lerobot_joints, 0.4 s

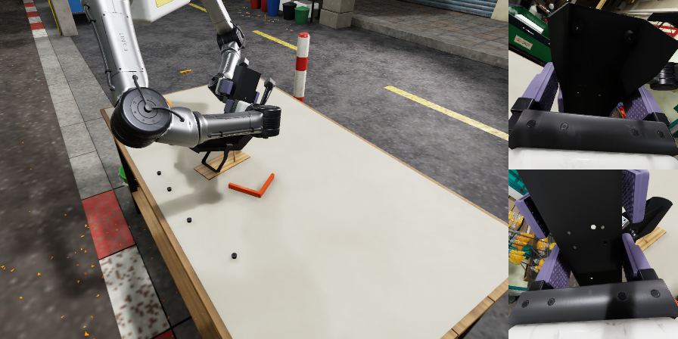R joints 28 41 -63 95 122 -79 -72, 309 -109 336, -63 74 -25, 74 47 -48, 66. L joints 19 26 -86 106 -104 -41 152, 311 -72 375, 62 -74 27, -75 -47 46, 85. Torso joints 637. Base. Camera 541 -976 788, -16 78 -61, 98 21 0
{"right_j1.pos": 28.2, "right_j2.pos": 40.6, "right_j3.pos": -62.6, "right_j4.pos": 95.3, "right_j5.pos": 122.3, "right_j6.pos": -78.6, "right_j7.pos": -71.6, "right_grip.pos": 70, "left_j1.pos": 19.2, "left_j2.pos": 25.9, "left_j3.pos": -86.5, "left_j4.pos": 105.9, "left_j5.pos": -104.2, "left_j6.pos": -40.8, "left_j7.pos": 151.7, "left_grip.pos": 91, "t1.pos": 637.1, "forward.pos": 0.0, "left.pos": 0.0, "turn_left.pos": 0.0}

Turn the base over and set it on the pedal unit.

{"right_j1.pos": 28.7, "right_j2.pos": 40.9, "right_j3.pos": -62.1, "right_j4.pos": 94.6, "right_j5.pos": 123.0, "right_j6.pos": -79.7, "right_j7.pos": -71.8, "right_grip.pos": 60, "left_j1.pos": 18.3, "left_j2.pos": 28.4, "left_j3.pos": -87.6, "left_j4.pos": 107.4, "left_j5.pos": -106.0, "left_j6.pos": -42.3, "left_j7.pos": 152.7, "left_grip.pos": 91, "t1.pos": 637.2, "forward.pos": 0.0, "left.pos": 0.0, "turn_left.pos": 0.0}
